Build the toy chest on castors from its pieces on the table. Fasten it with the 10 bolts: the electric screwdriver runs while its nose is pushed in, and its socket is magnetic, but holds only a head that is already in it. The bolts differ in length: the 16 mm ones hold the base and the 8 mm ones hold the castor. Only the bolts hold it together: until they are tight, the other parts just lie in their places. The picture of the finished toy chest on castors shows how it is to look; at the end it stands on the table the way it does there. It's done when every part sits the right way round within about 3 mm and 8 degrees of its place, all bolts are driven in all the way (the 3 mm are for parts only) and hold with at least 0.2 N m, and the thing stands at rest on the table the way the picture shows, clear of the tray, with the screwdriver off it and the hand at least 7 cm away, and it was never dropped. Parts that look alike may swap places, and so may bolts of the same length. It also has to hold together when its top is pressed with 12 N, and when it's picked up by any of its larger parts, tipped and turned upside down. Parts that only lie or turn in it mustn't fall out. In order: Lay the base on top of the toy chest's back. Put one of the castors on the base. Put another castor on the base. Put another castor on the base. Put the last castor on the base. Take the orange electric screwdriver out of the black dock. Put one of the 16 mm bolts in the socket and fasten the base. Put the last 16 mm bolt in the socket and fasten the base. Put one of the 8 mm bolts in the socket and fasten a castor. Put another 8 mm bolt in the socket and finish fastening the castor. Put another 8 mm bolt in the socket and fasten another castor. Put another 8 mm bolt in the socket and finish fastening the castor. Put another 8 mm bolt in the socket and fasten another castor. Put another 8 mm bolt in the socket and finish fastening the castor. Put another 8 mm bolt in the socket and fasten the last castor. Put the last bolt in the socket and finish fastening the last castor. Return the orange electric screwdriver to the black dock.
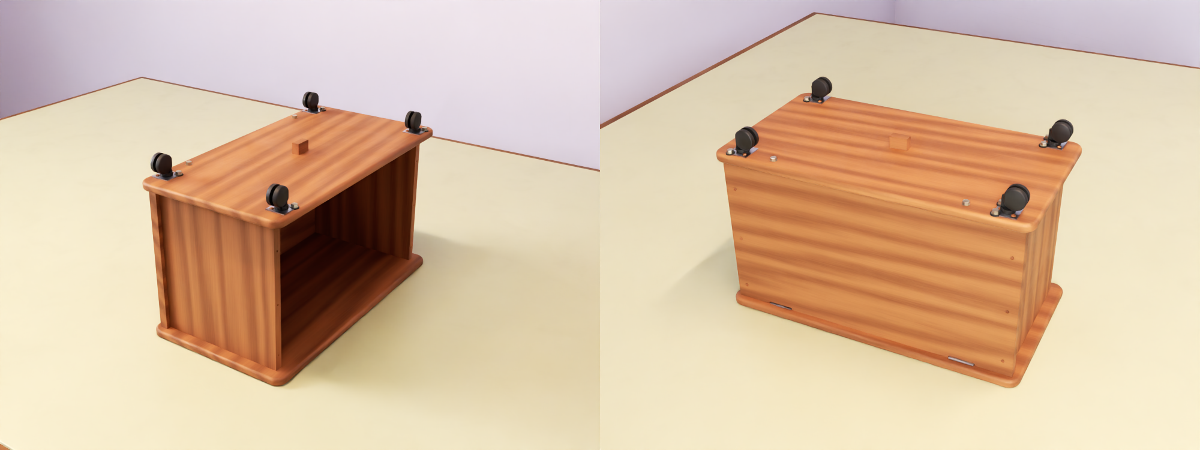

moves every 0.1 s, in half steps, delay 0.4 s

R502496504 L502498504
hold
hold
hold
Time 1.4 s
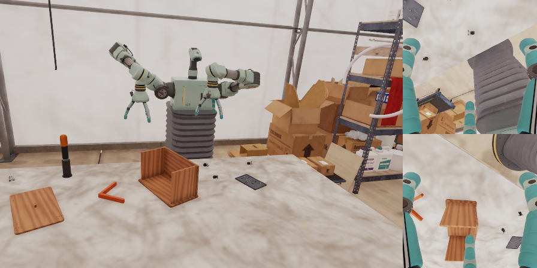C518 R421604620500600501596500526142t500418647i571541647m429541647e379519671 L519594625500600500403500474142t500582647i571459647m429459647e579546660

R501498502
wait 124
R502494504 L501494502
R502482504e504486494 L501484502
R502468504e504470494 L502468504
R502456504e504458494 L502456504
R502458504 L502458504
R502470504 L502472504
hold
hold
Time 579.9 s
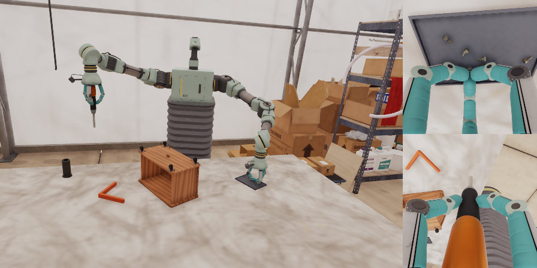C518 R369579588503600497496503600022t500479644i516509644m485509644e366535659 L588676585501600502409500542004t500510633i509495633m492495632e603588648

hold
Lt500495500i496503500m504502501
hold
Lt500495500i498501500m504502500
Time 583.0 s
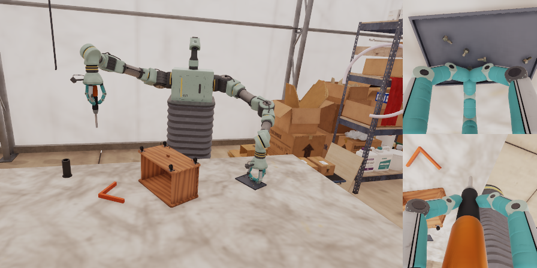C518 R372579588505600497496503600022t500479644i516509644m485509644e366535659 L588676585501600502409500542000t500507633i507496633m494496632e603586647

R654486505510500472500t501526485m530483476 L420410527487512531500
R651488504510502472500t501526485 L407410532485514537500
R651488504510500472500t501526484 L400408535484516539500
R650486502510502472500t501526485 L397406539482516540500
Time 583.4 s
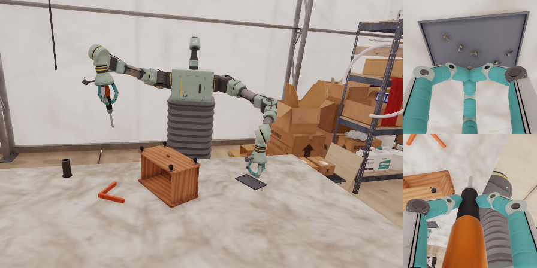C518 R391578588516599502497498600022t500479644i516509644m485509644e368536656 L585667587496600499410497544000t500507633i507496633m494496632e607582649

R651484504512502471500t501526485 L395406539480516541500
R650484507512502471500t501526485 L395404539480516541500
R648486507512502471500t501526484 L396404537478514542500
R648486507510500472500t501526484 L395404535478514542500
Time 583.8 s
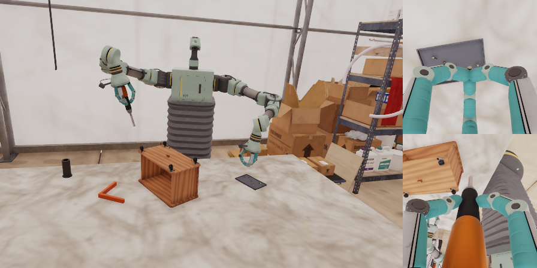C518 R414577589530595507496493600022t500479644i516509644m485509644e373538650 L571654590478597493415485551000t500507633i507496633m494496632e613578655

R646486506510502472500t501526484 L395406533478514540500
R646484506510502472500t501526484 L391408535476514540500
R644486507510502472500t501526484 L391408535475514539500
R644486507512502471500t501526484 L389406535475512539500
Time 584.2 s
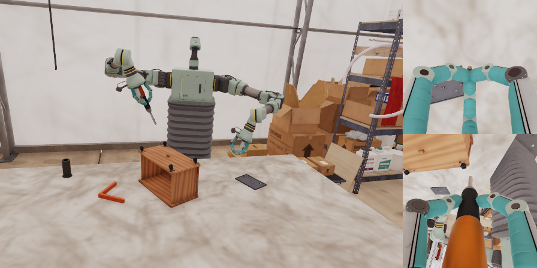C518 R437575589543589513496488599022t500479644i516509644m485509644e379541643 L554640595458589485424474560000t500507633i507496633m494496632e618576661

R642490508510500472500t501526484 L396410532476512536500
R640494509510500472500t501526484 L406420530477510533500
R628504511508500477500t501526484 L428438524481508527500
R612516514508502482500t501526484 L447454518487506521500
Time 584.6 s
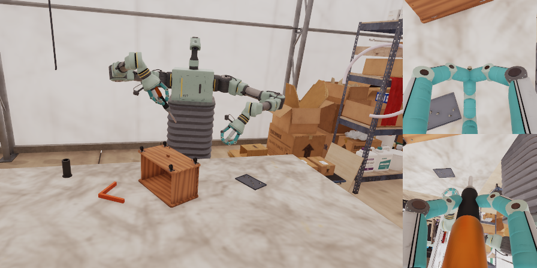C518 R459573590555582517495483598022t500479644i516509644m485509644e387546636 L538626600440577478434468568000t500507633i507496633m494496632e621577665

R589524517t501526484 L468470511491504515500
R568530517501502493500t501526484 L482482508
R546528516t501526484
R530522514t501526485
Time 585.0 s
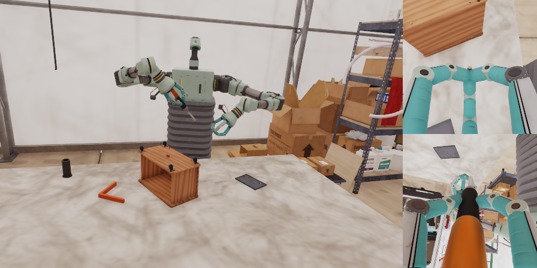C518 R481573591565573522492478597022t500479644i516509643m485509644e397552630 L524614603427563473443466575000t500507633i507496633m494496632e620579665

R515512509499500498500t501526485
R507504506t501526485
Rt501526485
Rt501526484
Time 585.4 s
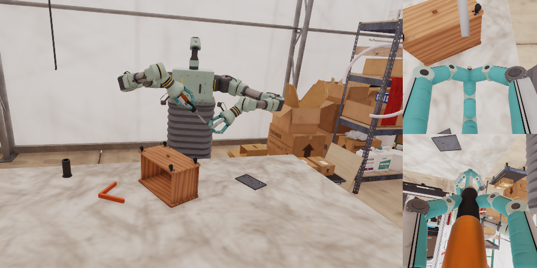C518 R492578593568570522492477597022t500479644i516509643m485509644e402557627 L521611604424559472446466577000t500507633i507496633m494496632e620580665

Rt501526484
Rt501526484m529482477
Rt501526485
Rt501526484
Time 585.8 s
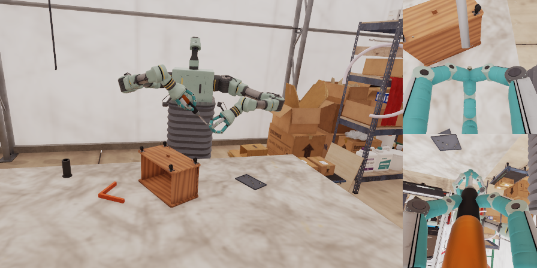C518 R493579594568570522492477597022t500479644i516509643m485509644e403559627 L521611604424558472446466577000t500507633i507496633m494496632e620580665

Rt501526484
Rt501526484
Rt501526484
Rt501526484
Rt501526484
Rt501526484
Rt501526484
Rt501526484
Rt501526484
Rt501526484
Rt501526484
Rt501526484
Rt501526484
Rt501526484
Rt501526484
Rt501526484
Rt501526484
Rt501526484
Rt500526485i468482474m531482474
R500500504
R503506507
R508512510
R514518512
R516518513
R515516511
R512510508
R508506508
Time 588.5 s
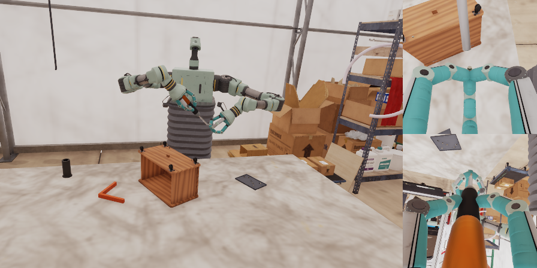C518 R494580594568570522492477597022t500479644i516509644m485509644e403560627 L521611604424559472446466577000t500507633i507496633m494496632e620580665

R505504507 L499496503
R503502507
R502502506
R502502506
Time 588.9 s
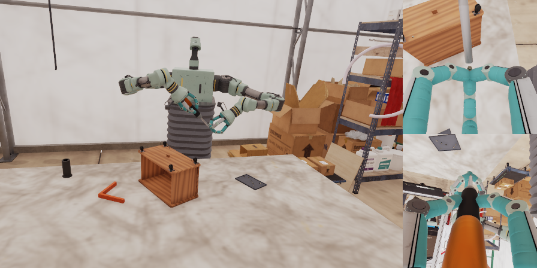C518 R496583596568570522492477597022t500479644i516509644m485509644e404562626 L521611604424559472446466577000t500507633i507496633m494496632e620580665

R504502505 L497496503
R504502505
R504502505
R505504507
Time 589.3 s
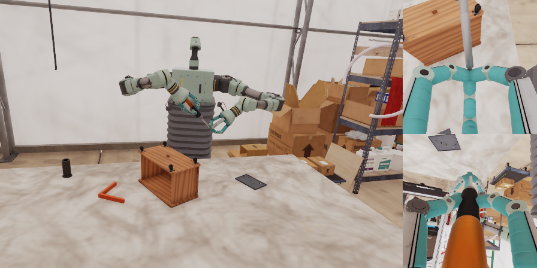C518 R497584596568570522492477597022t500479644i516509643m485509644e405563626 L521611604424559473446466577000t500507633i507496633m494496632e620580665

R505506507
R507506506
R507506506
R508506508
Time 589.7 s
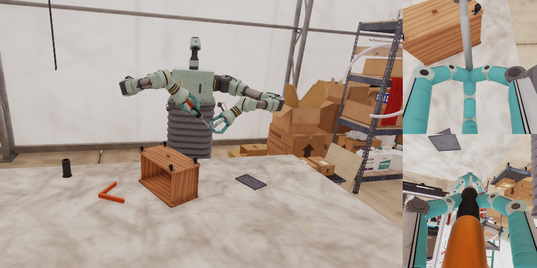C518 R498585596568570522492477597022t500479644i516509643m485509643e405563626 L521612604424559473446466577000t500507633i507495633m494496632e620580665

hold
R506506508 Li496505497
R505504507502498499500
hold
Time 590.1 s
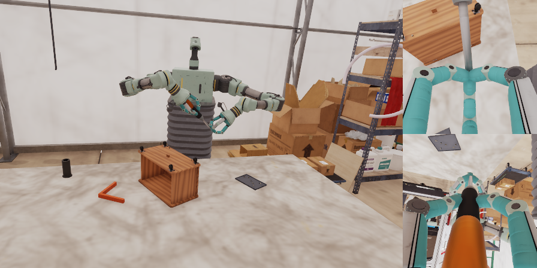C518 R499586596568570522492478597022t500479644i516509643m485509643e405563626 L521612604424559473446466577000t500507632i506495633m494496632e620580665

hold
hold
hold
hold
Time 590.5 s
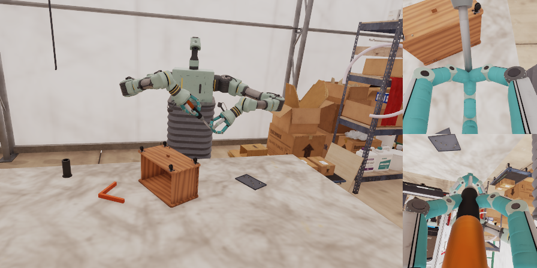C518 R499586597568570522492478597022t500479644i516509643m485509643e405564626 L521612604424559473446466577000t500506632i505495632m494497632e620580665

Re504494498
hold
L496494502
L502498504
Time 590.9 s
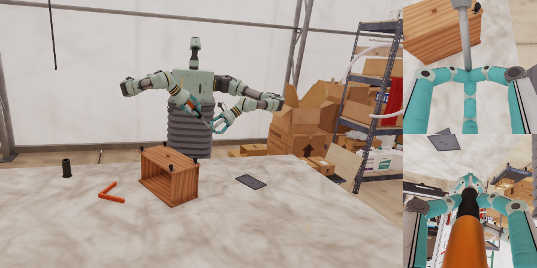C518 R499586596568570522492477597022t500479644i516509643m485509643e406564626 L521612604424559473446465577000t500506632i505495632m494497632e620580665

L506502504
L507508506i497504497
R500500506 L507508506t500499499i499503498m502501499
L507510506t500503500i503500500m498498500
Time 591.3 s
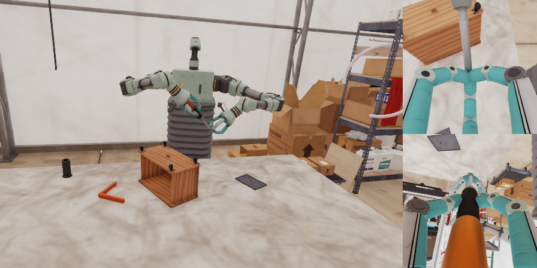C518 R499586596568570522492477597022t500479644i517509643m486509643e405563626 L521612604424559473446465577000t500506632i505495632m494497632e620580665

L515516509t500507500i506498500m495496500
L522522510i507497500m495496501
L524524512t500505500
L522522510t500501501i502499501
